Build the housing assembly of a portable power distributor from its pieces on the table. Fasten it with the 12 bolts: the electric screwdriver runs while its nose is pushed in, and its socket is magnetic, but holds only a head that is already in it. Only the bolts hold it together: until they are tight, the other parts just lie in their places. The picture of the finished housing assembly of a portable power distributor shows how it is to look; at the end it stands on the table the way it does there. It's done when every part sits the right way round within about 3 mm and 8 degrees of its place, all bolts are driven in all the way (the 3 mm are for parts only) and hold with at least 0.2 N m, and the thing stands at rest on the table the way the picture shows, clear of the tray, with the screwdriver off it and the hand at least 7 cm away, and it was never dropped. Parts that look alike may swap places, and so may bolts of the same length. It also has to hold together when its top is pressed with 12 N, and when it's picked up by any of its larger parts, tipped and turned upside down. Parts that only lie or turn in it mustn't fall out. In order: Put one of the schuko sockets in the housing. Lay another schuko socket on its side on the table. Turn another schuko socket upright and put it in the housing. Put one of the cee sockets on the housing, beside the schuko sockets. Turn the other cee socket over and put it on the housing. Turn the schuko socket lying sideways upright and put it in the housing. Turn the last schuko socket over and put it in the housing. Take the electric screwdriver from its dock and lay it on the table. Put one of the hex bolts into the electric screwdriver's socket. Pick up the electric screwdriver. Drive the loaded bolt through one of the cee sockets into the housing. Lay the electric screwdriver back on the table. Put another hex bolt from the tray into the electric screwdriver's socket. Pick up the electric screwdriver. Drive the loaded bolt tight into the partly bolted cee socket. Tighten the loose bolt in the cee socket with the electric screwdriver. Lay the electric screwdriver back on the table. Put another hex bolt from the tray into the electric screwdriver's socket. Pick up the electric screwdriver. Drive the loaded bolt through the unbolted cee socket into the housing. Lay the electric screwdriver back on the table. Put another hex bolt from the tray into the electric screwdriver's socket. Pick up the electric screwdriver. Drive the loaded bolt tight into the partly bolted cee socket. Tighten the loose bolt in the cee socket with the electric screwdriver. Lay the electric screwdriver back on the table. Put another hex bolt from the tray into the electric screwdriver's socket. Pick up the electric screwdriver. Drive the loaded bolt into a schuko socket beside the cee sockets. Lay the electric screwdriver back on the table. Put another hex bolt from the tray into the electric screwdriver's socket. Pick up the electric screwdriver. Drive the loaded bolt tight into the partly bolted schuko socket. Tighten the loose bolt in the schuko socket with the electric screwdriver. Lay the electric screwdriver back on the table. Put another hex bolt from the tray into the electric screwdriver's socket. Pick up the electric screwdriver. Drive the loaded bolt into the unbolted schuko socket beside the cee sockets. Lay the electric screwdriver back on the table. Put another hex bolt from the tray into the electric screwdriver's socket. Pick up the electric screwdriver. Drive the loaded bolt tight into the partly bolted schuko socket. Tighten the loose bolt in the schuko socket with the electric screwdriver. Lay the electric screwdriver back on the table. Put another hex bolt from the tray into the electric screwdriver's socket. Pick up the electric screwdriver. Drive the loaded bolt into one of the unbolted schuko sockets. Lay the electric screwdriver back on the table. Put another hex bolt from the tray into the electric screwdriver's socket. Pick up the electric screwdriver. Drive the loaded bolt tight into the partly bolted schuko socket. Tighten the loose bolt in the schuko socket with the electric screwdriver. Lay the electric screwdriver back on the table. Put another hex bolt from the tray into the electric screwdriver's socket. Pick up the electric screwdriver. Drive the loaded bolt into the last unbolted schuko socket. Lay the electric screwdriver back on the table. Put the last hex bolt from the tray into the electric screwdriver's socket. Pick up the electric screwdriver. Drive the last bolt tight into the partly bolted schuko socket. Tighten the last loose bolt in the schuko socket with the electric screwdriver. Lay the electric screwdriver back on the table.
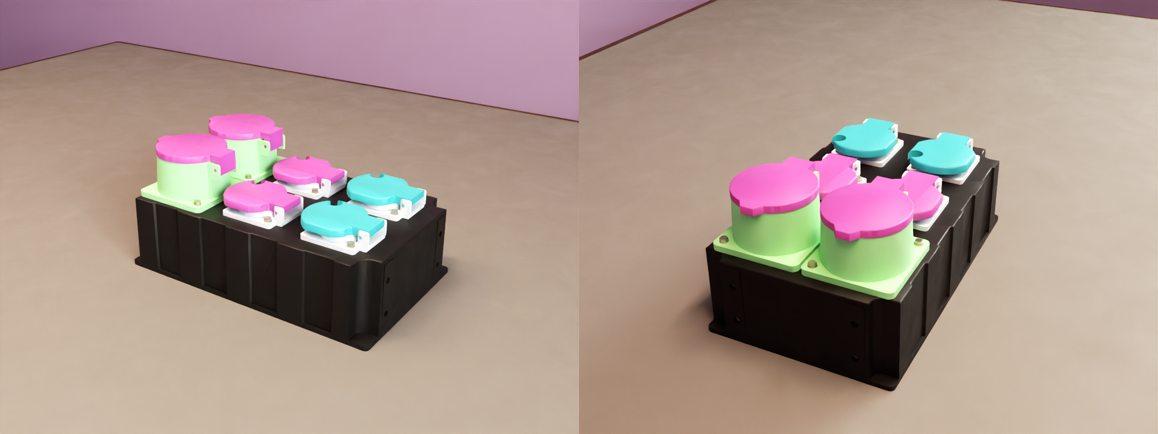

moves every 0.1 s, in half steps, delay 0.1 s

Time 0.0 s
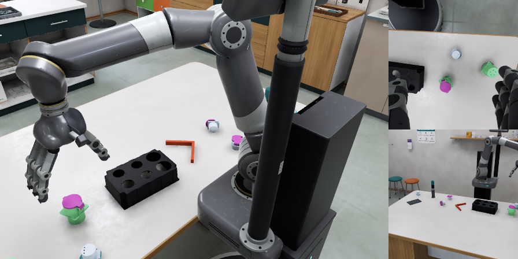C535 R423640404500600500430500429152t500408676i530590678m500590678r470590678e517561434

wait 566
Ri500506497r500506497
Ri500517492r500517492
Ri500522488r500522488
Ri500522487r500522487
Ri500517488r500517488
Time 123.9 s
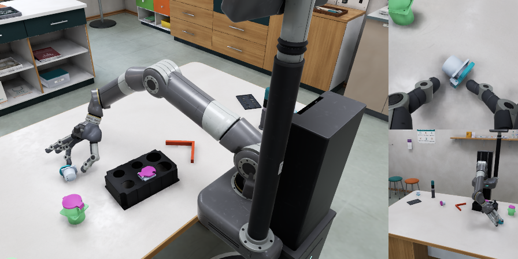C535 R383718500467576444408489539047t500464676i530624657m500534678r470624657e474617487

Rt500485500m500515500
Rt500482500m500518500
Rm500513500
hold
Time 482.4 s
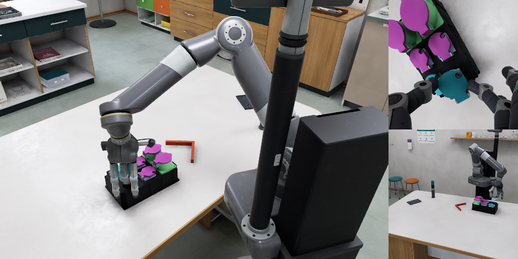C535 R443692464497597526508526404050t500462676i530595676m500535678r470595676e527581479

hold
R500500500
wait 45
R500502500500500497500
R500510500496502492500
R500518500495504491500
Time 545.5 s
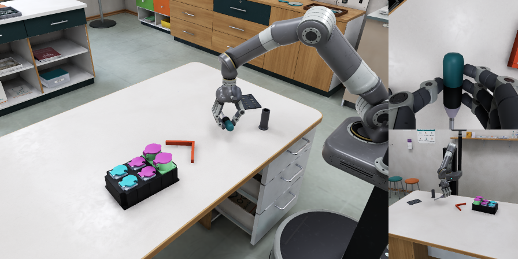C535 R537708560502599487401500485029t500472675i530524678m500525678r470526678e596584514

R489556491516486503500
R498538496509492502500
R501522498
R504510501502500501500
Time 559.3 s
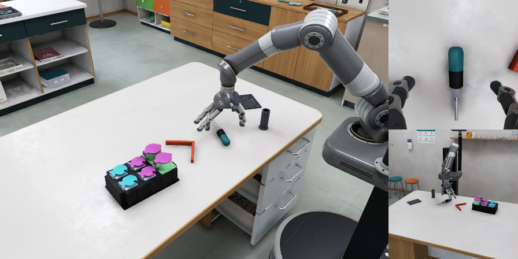C535 R536709562499600500401499484135t500420676i530624657m500578678r470625657e597584509

R534504578500548503500t500506500m500489500
R537504586500554503500t500506500m500489500
R536502590500556503500t500506500m500489500e484518528
R534502591500556503500t500507500m500489500
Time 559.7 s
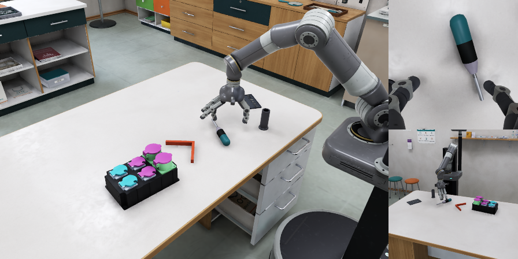C535 R543710577498600500401498517116t500427677i530624657m500566678r470625657e596585513

R532504592502556504500t500508499m500489499
R535504592503556503500t500509499m500489499
R541504589503554503500t500509499m500488495
R540504586503554503500t500509500m500488490e485530534
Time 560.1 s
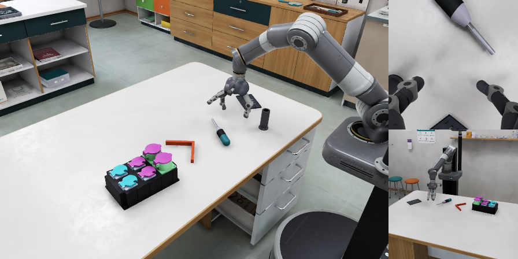C535 R550711597496600502418496557093t500436676i530624657m500552678r470625657e592591521

R539508587503556503500t500509500m500486484
R536510588503556503500t500509500m500488487
R535508592503556503500t500509499m500489493
R535506592504556501500t500512492m500490498
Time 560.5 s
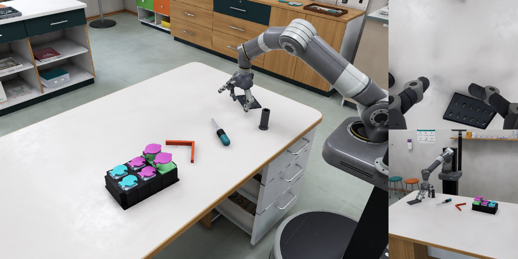C535 R558712617497600505449494586066t500445676i530624657m500534662r470625657e589598530

R535508589504554501500t500512487m500488499e484552544
R535508586504554501500t500513484m500488500
R536508588504556501500t500511489m500495500
R536508588506554500500t500509494m500495500
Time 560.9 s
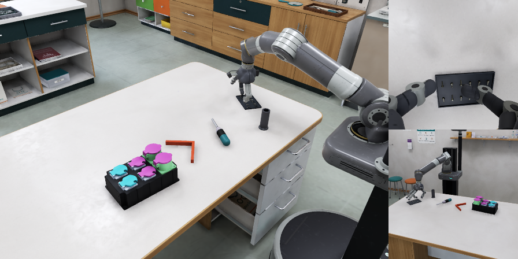C535 R566714637499600508490492599037t500461664i530624657m500521660r470625657e586610541

R535508586506552500500t500507498
R530510577504548501500t500505500
R527516562504538501500t500505501
R519522542504526501500t500507501
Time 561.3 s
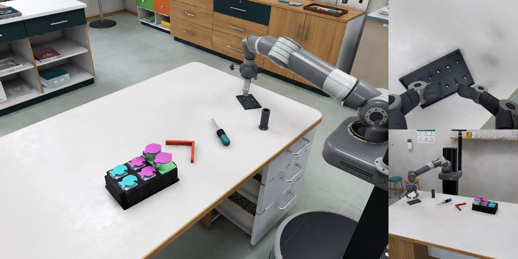C535 R574716657504599510533489594022t500471658i530624657m500516660r470625657e588624557

R509524523503514500500t500506500
R504520511503506500500t500506500
R500514503t500505500e496514499
R500508500t500502500
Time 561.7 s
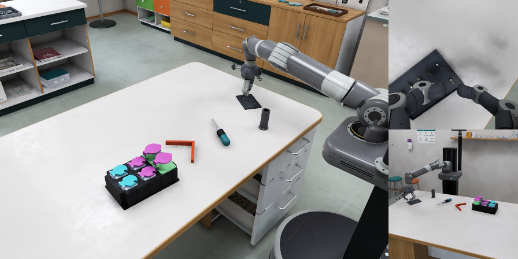C535 R576721662506599511542488590016t500477658i530624657m500516660r470625657e589628560

Rt500502498i500499501m500496498r500498502
Rt500504497i500495504m500492496r500493506
Rt500505497i500493506m500490495
Rt500501501i500502499m500503502r500502498
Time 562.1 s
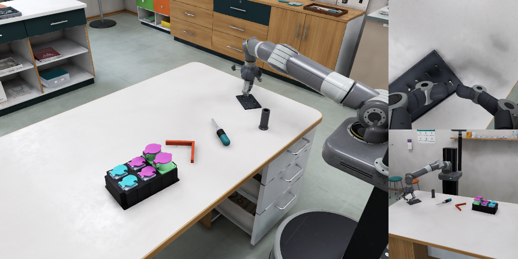C535 R576722662505599511542487590009t500480657i530623658m500513658r470623659e589630559

hold
hold
hold
hold
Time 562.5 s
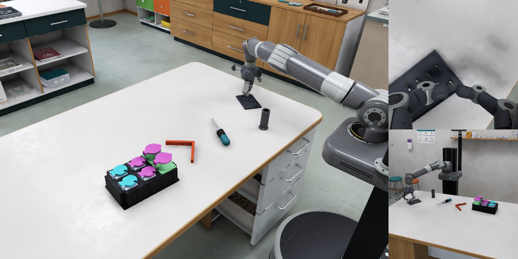C535 R576722662505599512542487590011t500482658i530624657m500515660r470624657e589630559

Rm500501500
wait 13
R500506497499498502500
R500512497499496502500
R500516500500494500500
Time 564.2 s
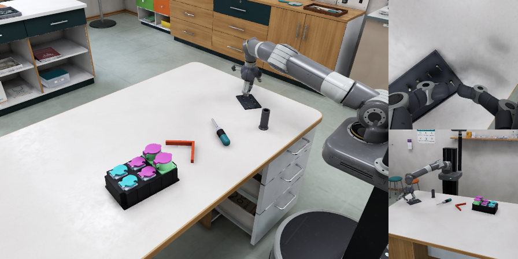C535 R576723662505599511541488590011t500481658i530624658m500516660r470624657e589629559

R500520500
R500520500500498500500
R501516498
R500508500
